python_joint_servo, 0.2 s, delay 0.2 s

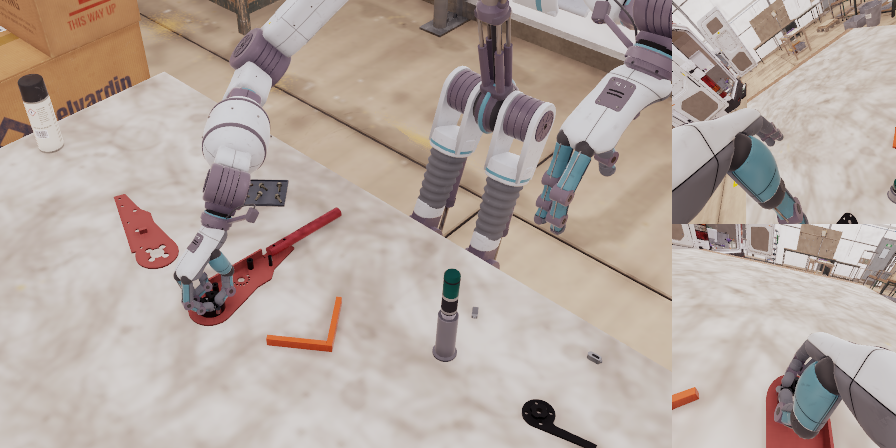R joints 49 30 -55 87 24 -55 68, 760 -70 781, 3 34 -94, 98 -18 -4, 0, tips 24 43 133, 27 69 135, 9 56 79. L joints 34 79 11 112 78 -89 19, 555 551 1314, 0 0 -100, -100 0 0, 119, tips 21 13 152, 30 -130 154, 6 -130 154. Torso joints 544. Base. Camera 1337 900 1970, -52 -54 -66, -70 71 -3
right.servo_j([0.855, 0.522, -0.962, 1.513, 0.421, -0.954, 1.184])
right.gripper.move(0.000)
right.move_thumb(0.024, 0.043, 0.133)
right.move_index(0.027, 0.069, 0.135)
right.move_middle(0.009, 0.056, 0.079)
left.servo_j([0.589, 1.374, 0.189, 1.946, 1.362, -1.558, 0.329])
left.gripper.move(0.119)
left.move_thumb(0.021, 0.013, 0.152)
left.move_index(0.030, -0.130, 0.154)
left.move_middle(0.006, -0.130, 0.154)
torso.move(0.544)
base.move(0.000, 0.000, 0.000)

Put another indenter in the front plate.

right.servo_j([0.855, 0.521, -0.962, 1.512, 0.419, -0.953, 1.185])
right.gripper.move(0.002)
right.move_thumb(0.024, 0.041, 0.133)
right.move_index(0.027, 0.071, 0.136)
